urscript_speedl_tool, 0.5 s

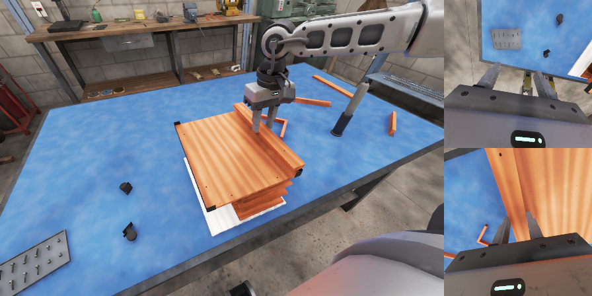R 114 303 393, 1 100 -3, -92 0 -39, 34. L -398 209 120, 0 100 0, 92 0 40, 70. Base. Head -23 45. Camera 1264, 0 71 71, 100 0 0

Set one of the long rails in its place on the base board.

speedl(in_tool([-0.008, 0.002, 0.018, 0.00, 0.00, 0.00]), a=5) # right
rq_move(255) # right
speedl(in_tool([0.000, 0.000, 0.000, 0.00, 0.00, 0.00]), a=5) # left
rq_move(93) # left
set_base([0.000, 0.000, 0.000])
set_head([0.00, 0.00])
